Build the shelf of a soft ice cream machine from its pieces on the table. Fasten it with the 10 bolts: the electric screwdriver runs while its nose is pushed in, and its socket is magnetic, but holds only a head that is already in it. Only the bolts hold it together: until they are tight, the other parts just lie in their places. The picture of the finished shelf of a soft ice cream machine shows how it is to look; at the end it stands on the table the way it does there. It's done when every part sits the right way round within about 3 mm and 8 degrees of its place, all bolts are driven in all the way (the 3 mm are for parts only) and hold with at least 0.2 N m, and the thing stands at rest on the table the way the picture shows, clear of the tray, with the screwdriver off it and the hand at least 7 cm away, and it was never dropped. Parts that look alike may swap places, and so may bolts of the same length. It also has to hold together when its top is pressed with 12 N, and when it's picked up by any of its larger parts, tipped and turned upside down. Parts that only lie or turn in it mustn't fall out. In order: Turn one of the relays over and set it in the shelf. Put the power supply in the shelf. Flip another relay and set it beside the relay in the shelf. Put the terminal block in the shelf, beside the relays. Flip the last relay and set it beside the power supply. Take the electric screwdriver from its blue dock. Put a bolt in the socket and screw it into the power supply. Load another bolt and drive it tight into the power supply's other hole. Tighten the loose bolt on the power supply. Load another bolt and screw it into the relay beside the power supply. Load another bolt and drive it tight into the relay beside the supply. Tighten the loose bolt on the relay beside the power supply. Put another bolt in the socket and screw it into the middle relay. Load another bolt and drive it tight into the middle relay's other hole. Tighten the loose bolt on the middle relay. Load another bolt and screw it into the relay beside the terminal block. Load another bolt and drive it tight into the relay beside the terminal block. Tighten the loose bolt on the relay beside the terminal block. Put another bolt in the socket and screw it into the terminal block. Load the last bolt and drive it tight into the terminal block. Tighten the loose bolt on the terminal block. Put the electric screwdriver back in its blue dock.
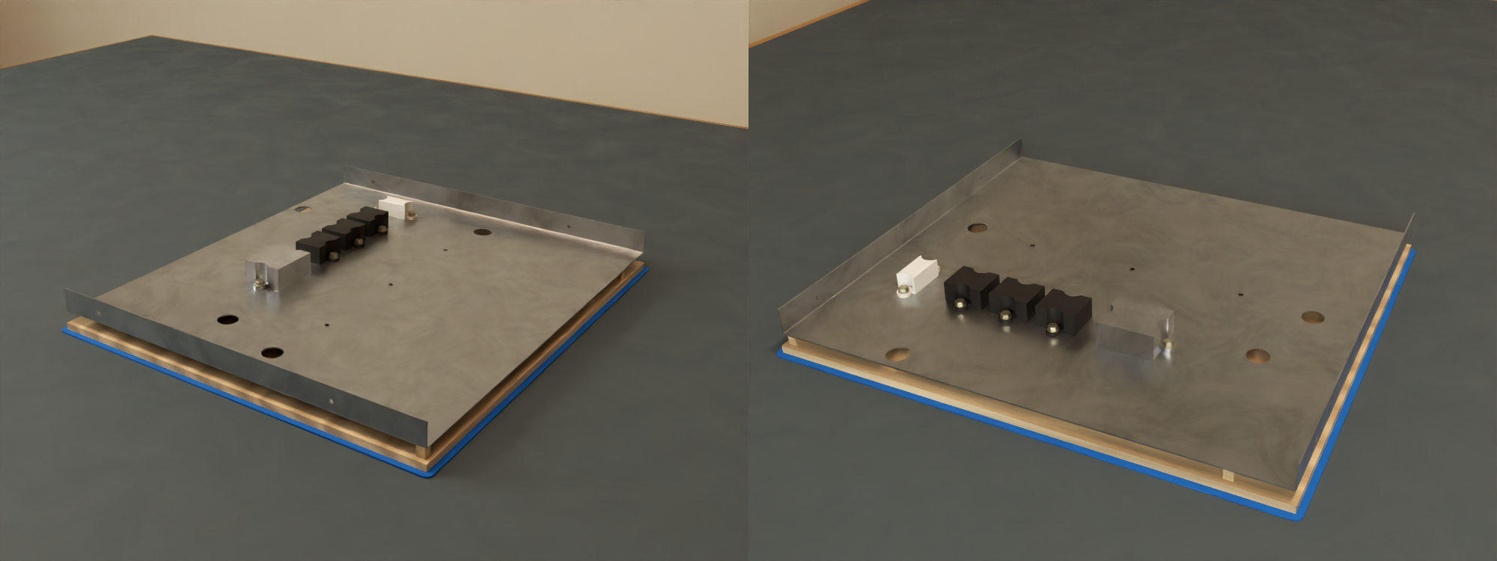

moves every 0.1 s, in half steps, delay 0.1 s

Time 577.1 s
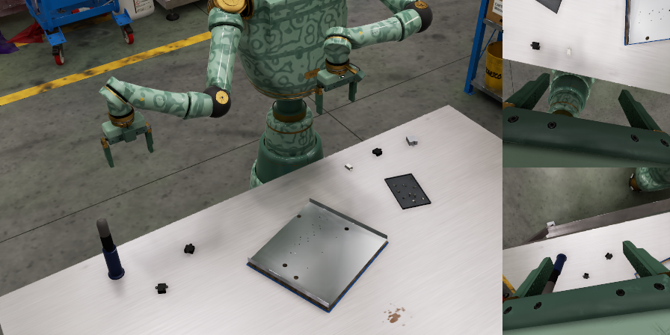C540 R399777599500600499587500550110e461750625 L550774647500600500413500450110e613720682

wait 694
L500500496498500502500
L501500488494502502500
R500498502 L501500482490502503500e506496502
L502498476486504505500
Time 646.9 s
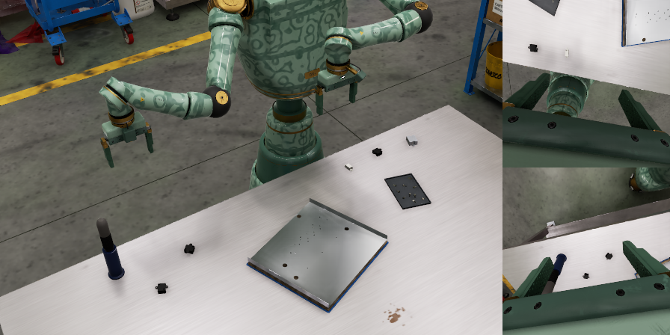C540 R399777599500600499587500550110e461750625 L551774645499600497413498451110e614721683

L502496470482506505500e512496507
L502494462476508506500e514492507
L503492454472510506500e515494509
L504486446468512506500e515496509
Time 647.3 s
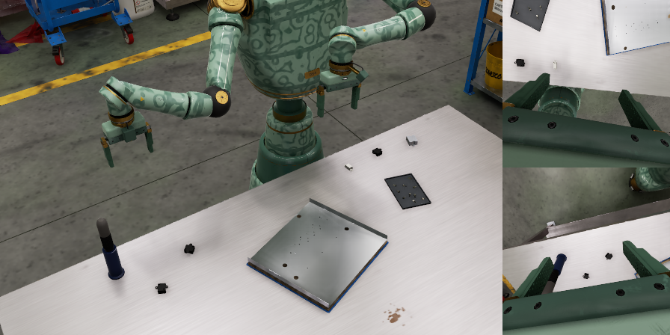C540 R399777599500600499587500550110e461750625 L551773637494598482411487457110e616720684

L504478440464516506500e517496511
L504472436458520505500e521496513
L502462434452524503500e523496514
L502452432448528501500e525496516
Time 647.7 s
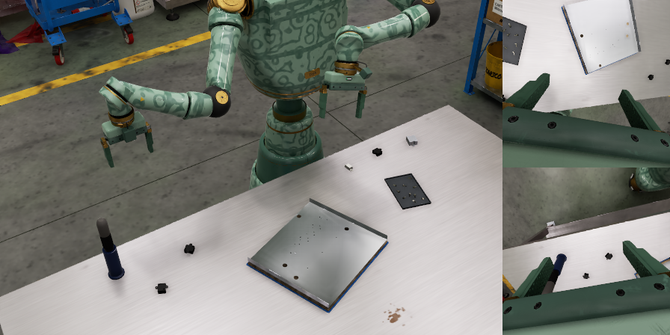C540 R399777599500600499587500550110e461750625 L551768624486589456407473475110e620719686

L500442434444532496500e525494518
L498430442438538492500e525494522
L493420451435542488500e526494524
L488414463431546483500
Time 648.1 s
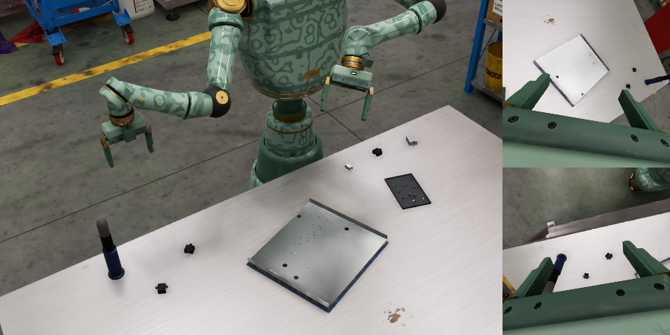C540 R399777599500600499587500550110e461749625 L551755610473564428404474512110e625717690

L485410477429548475500e528496524
L480410495426550469500
L473414516424554465500e528494526
L467424538425556459500
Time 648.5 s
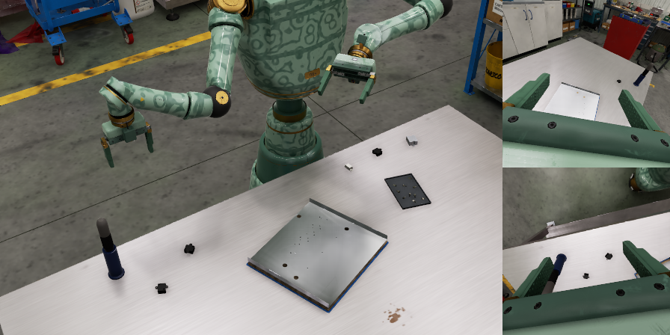C540 R399777599500600499587500550110e461750625 L547736606453529417415511552110e630716695

L466438558425558453500
L467458572423558449500
L470480584425558445500
L476504593428558441500
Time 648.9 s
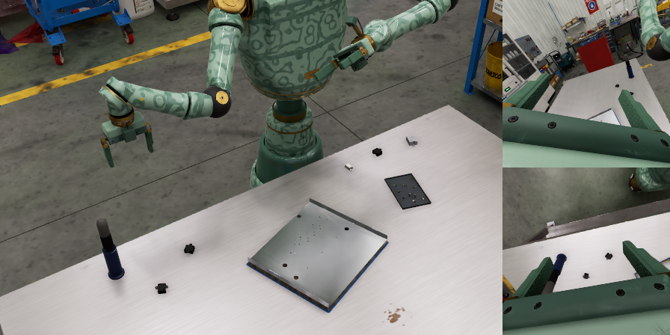C540 R399777599500600499587500550110e461750625 L540724619425508434457570557110e636714701

L485526599430560439500e522494532
L499546600434560438500
L514566597440558436500e520496531
L530578590444558436500e518498529
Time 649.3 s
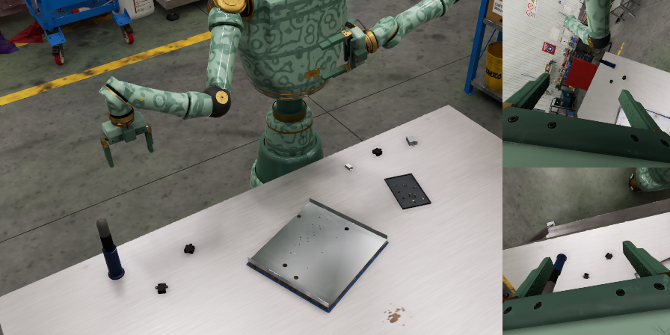C540 R399777599500600499587500550110e461749625 L538732641409521465516597518110e641711707

L547586581450556435500e516496529
L561588572456554435500e514492529
L576588561464552438500e514492527
L587582554470548438500e512492525
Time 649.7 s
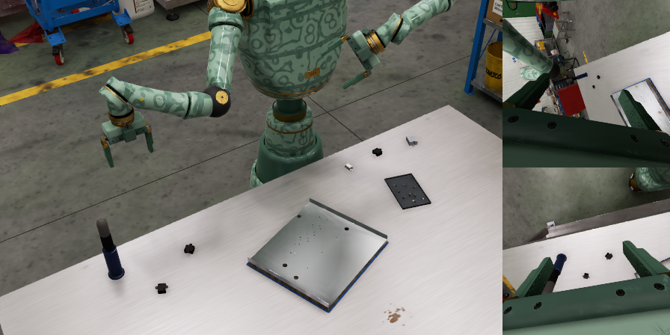C540 R399777599500600499587500550110e461749626 L550751658418556487556576468110e645711715

L593574544476544440500e511492523
L598564535480540443500e509490521
L598554531486536445500e509492521
L596540526489532449500e507494518
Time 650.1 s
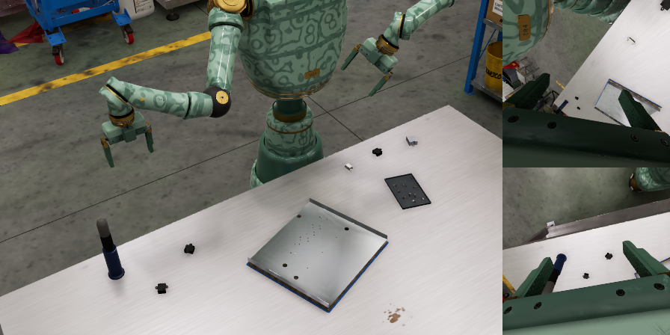C540 R399777599500600499587500550110e461750625 L571766666446584496567539437110e648709721

L593530522493528453500e507494518
L587524518497522458500e505494514
L577516515499518462500e505494512
L567510514498516468500e505496512
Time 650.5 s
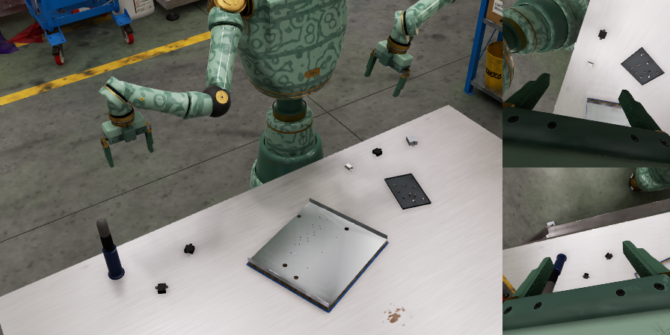C540 R399777599500600499587500550110e461750626 L591773671476597499562514423110e650708725

L559506512500512472500
L549502511502508476500e501496508
L538500508501508482500
L526500508501506488500
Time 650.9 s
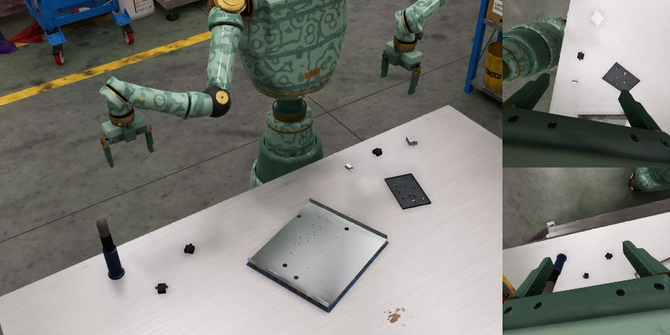C540 R399777599500600499587500550110e461749626 L603774673495600500556503417110e651707728

L516500505501502492500e502504502
hold
L502500500
hold
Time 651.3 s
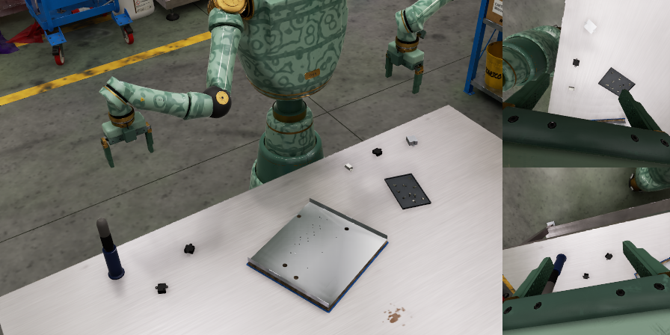C540 R400777599500600499587500550110e461750625 L606774674500600500555500416110e651708729

hold
hold
hold
R500498500
R500486502
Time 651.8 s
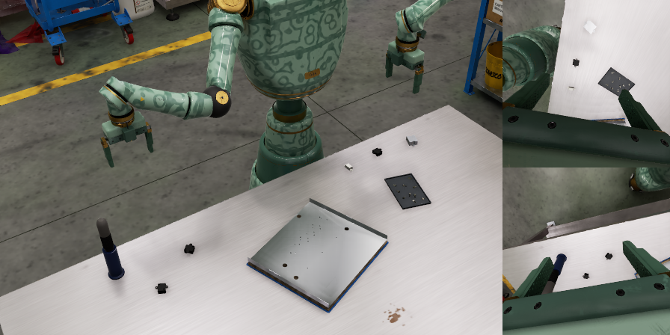C540 R399777599500600499587500550110e461750625 L606774674500600500555500416110e651708729

R500474502e514464477
R500470498e518452471
R500472498
R500482500e507474484
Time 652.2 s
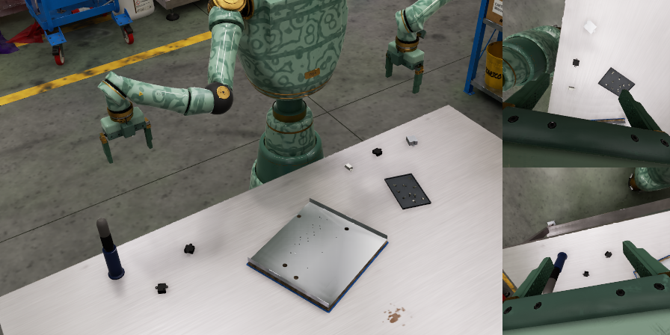C540 R399772599500600499587500550110e464743621 L606774674500600500555500416110e651708729

hold
hold
hold
hold
hold
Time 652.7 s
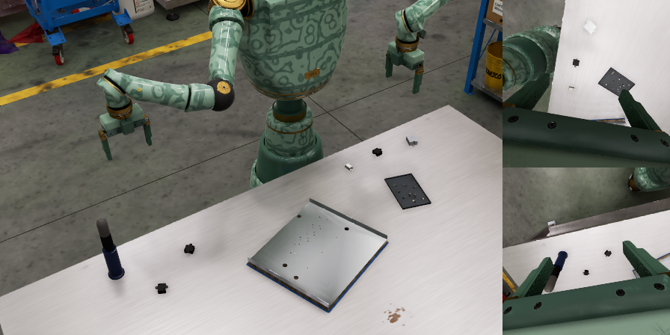C540 R399770599500600499587500550110e465740619 L606774674500600500555500416110e651708729

hold
R502498498500498502500
R504494496502496504500
R507490492504496506500
R511486489505494508500
R515484485507490512500
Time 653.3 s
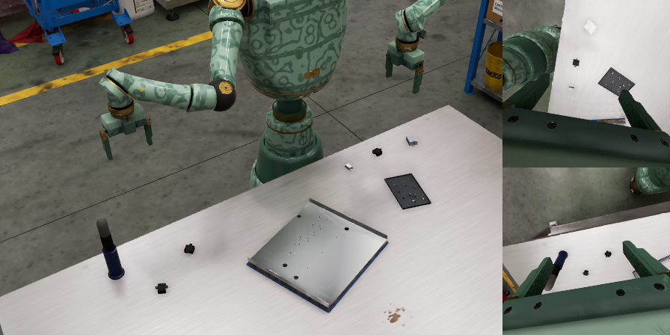C540 R400769598497600501586502552110e466740619 L606774674500600500555500416110e651708729

R517480481507488516500
R524476477507486518500
R530472474509484521500
R536468468509482523500
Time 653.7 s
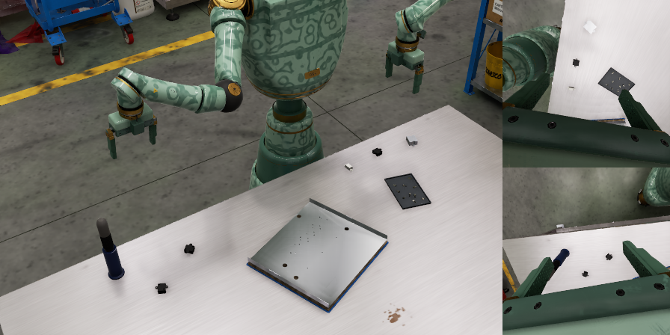C540 R404766594487599505581508558110e471742620 L606774674500600500555500416110e651708729

R542464465508482525500
R553460463506480528500
R563458460506476530500
R573452457506474532500
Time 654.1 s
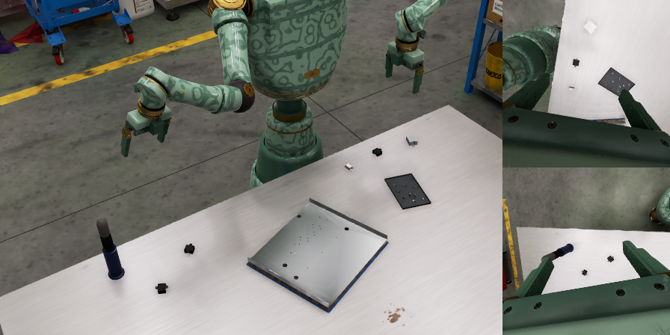C540 R414757586465594508568519571110e480744621 L606774674500600500555500416110e651708729

R579448457502474534500
R581442463498476538500
R576438471495480544500
R566434476491484549500e512532527
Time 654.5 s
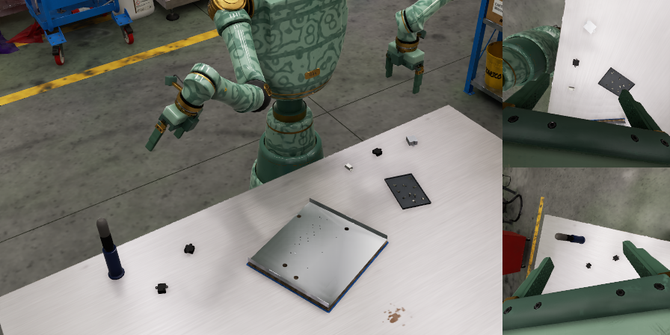C540 R431746577441580501546533582110e491747626 L606774674500600500555500416110e651708729

R549432485486488555500
R530432494480490563500
R518432499473492572500
R518436503469490578500
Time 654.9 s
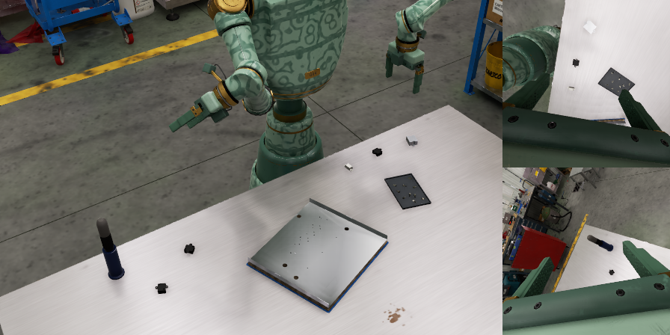C540 R443731573413548487518555581110e490755632 L606774674500600500555500416110e651708729

R532446506466482584500e381556542
R553458510472470590500
R581466515483462601500e355526547
R612464529496468620500e353498538
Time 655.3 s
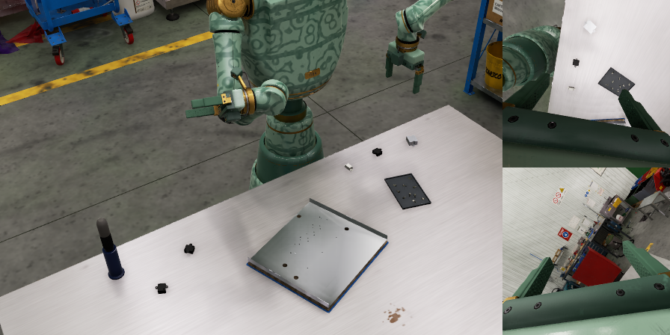C540 R450720574404493472475570567110e467767641 L606774674500600500555500416110e651708729

R647454554506494647500e364470521
R671450577501534668500e382446500
R672468594479570665500e405436484
R654500596450588645500e425432477
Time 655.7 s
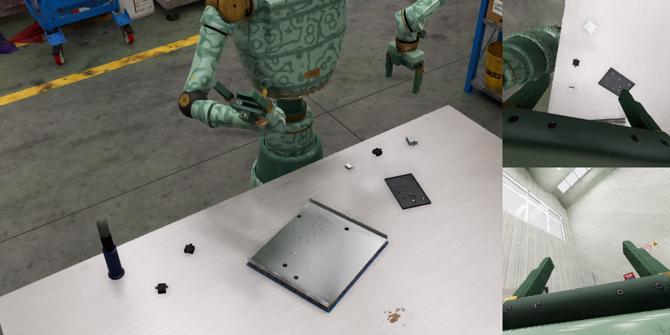C540 R482710585469413462424499565110e439762646 L606774674500600500555500416110e651708729

R632536589428594624500e441432476
R611568581407594606500e449430479
R585598572390586593500e453430481
R560624560376574582500e457430483
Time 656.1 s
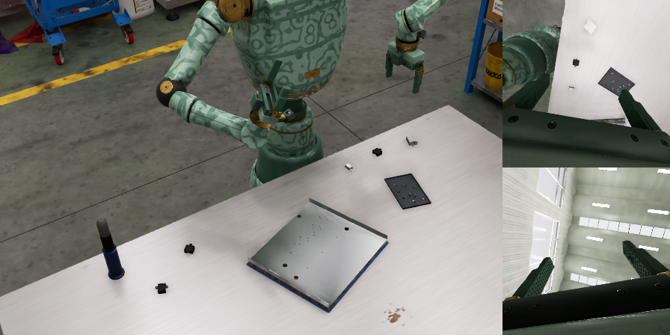C540 R512717604548412500496498600110e426749642 L606774674500600500555500416110e651708729

R533644546363560569500e463430486
R504654534352540558500e469432488
R480650527349516548500e475438488
R470628524359492535500e487448487
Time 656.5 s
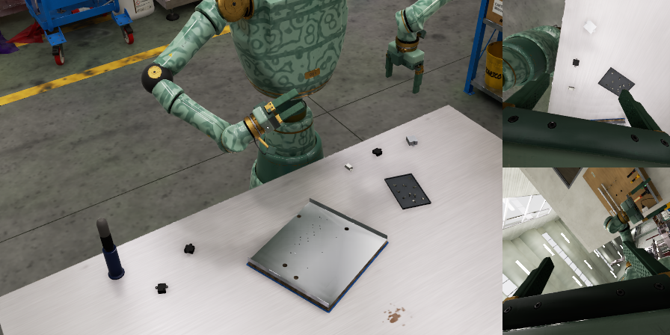C540 R521747616590469530513586549110e419735639 L606774674500600500555500416110e651708729

R472596526382470522500
R482566531407456516500e511476479
R492546532425448513500
R498530526437446512500e530486468
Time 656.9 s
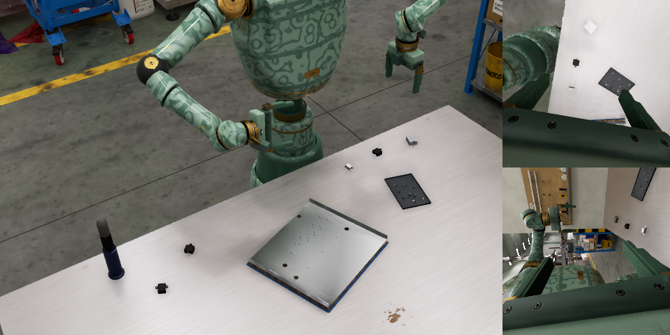C540 R516770622584523549497593462110e418728636 L606774674500600500555500416110e651708729

R499524518445446514500
R494522506449450517500e534482464
R491520491451454517500
R490514475451458517500
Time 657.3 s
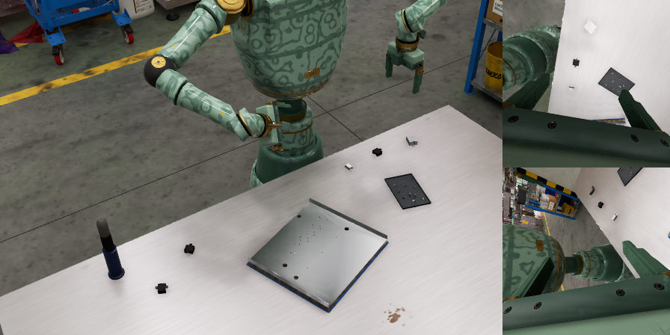C540 R515776626557555561512568427110e425725629 L606774674500600500555500416110e651708729

R486510465451462519500e532472472
R487506459453466519500
R487498453457470519500
R489492449459474519500e527468482
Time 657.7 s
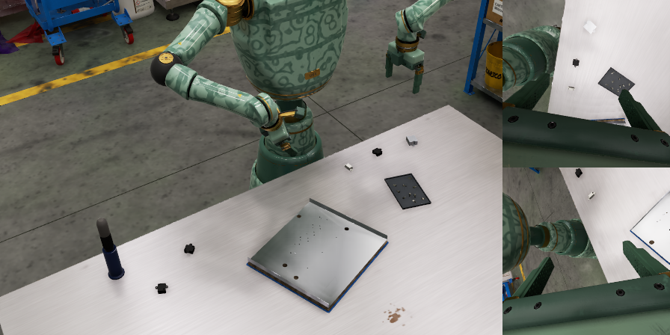C540 R512779618531582548529541413110e431719623 L606774674500600500555500416110e651708729

R489488447461478517500
R491486449463480516500
R491484453467484514500
R493480457471488512500
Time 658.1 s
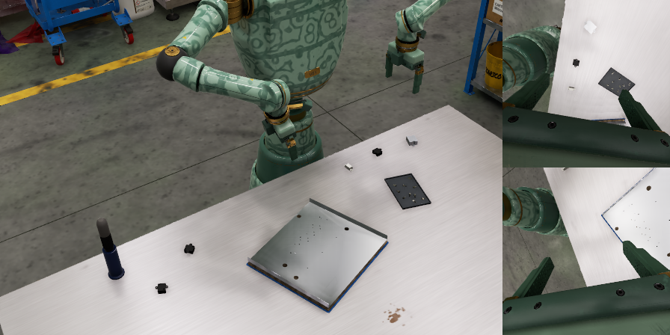C540 R510777607513596525541518411110e436713619 L606774674500600500555500416110e651707729

R495480462475490510500
R496480468479492509500
R496484474484492507500
R497488480488494505500e508482495
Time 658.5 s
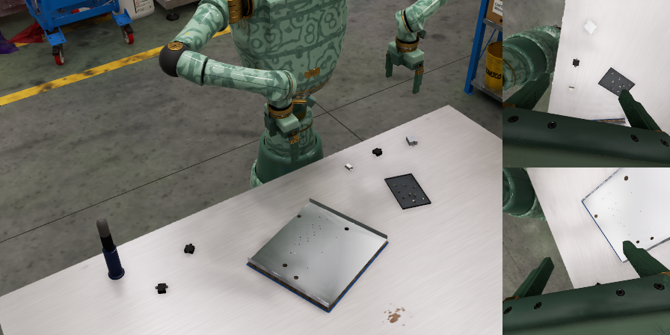C540 R508773598503600507547505412110e439709618 L606774674500600500555500416110e651707729

R499492488492498503500
R498494496496500502500
R498496500498500502500
hold
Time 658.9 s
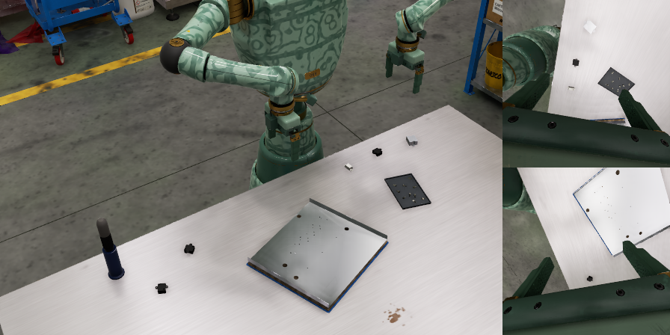C540 R508771595500600501549500413110e440706617 L606774674500600500555500416110e651708729

hold
hold
R500500500
hold
R500508500 L500508500
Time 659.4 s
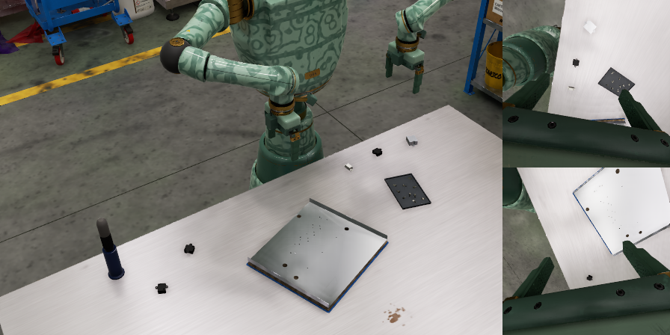C540 R508771595500600500549500413110e440706617 L606774674500600500555500416110e651708729

R500522500e500528498 L500522500e502524498
R500536500e498548496 L500536500e504544496
R500548500e496558496 L500546500e506556496
R500554500e498562494 L500554500e506562494
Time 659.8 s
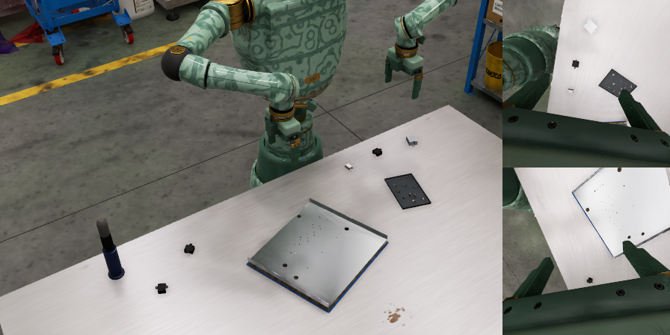C540 R508777595500600500549500413110e440712617 L606780674500600500555500416110e652713729

R500560502e499568492 L500560500e509568493
R500564502502500500500e497572490 L500562502e511572491
R500562500e497570488 L500562502e513570491
R500556500500500500500e495564488 L500556500e515564489
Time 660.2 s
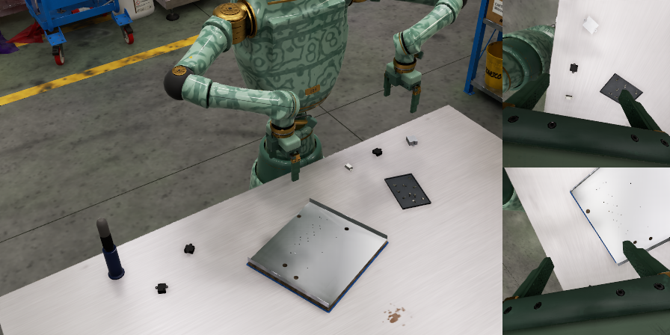C540 R508791595500600501549501413110e440727616 L606794674500600500555500416110e653728728

R500546502e493556488 L500546500e515556489
R498534502e493544488 L500534502e515544489
R498518500e495528490 L500520502e513530491
hold
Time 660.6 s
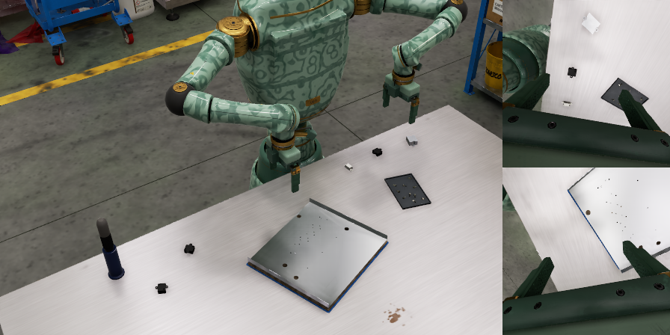C540 R508800595500600501549501413110e439739614 L606804674500600500555500416110e654740727

hold
L498498502
hold
hold
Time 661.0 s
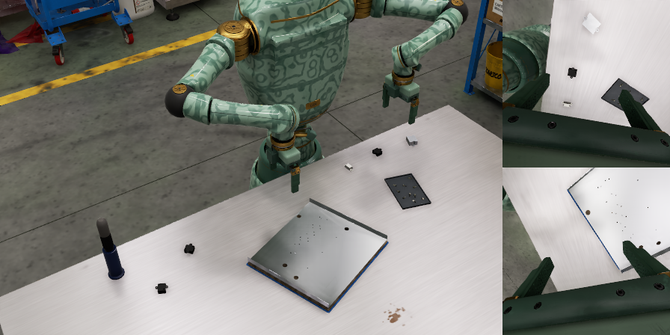C540 R508800595500600501549501413110e439740614 L606804674500600500555500416110e655741726

hold
R500500502
hold
hold
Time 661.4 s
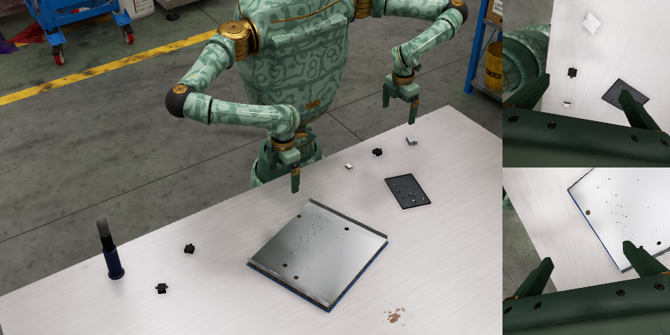C540 R508800595500600501549501413110e439740614 L606804674500600500555500416110e655741726

L500500500500500500460
L496506502500500500460
L488518503500500500460
L476538504500500500469
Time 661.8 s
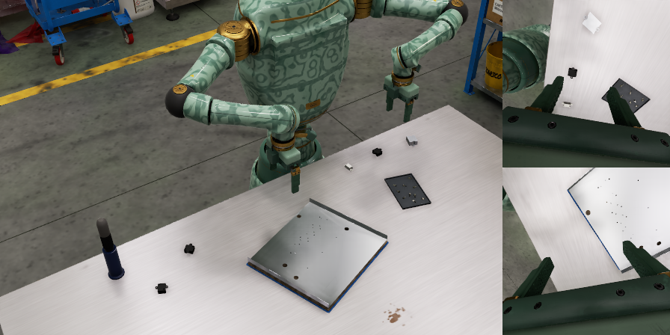C540 R508800595500600501549501413110e439740614 L605805674500600500555500416070e655741726

L465558508
L457574509
L455582509
L461582507
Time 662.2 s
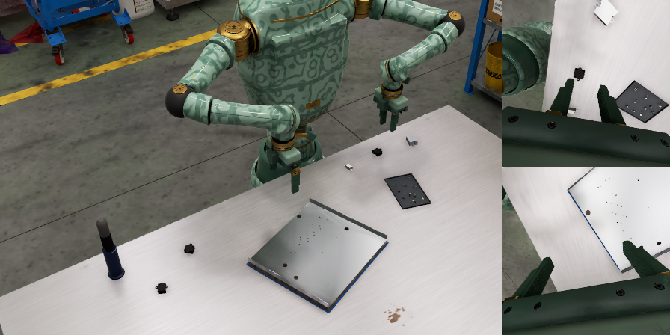C540 R508800595500600501549501413110e439740614 L597819675500600501555500416039e652749722

L474578504
L486564501
L494544500
L498524500
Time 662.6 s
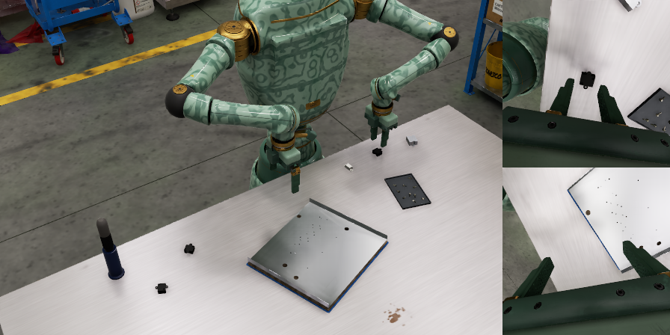C540 R508800595500600501549501413110e439740614 L592835676500600501555500416039e648760718

hold
L500502500
L500500500
hold
hold
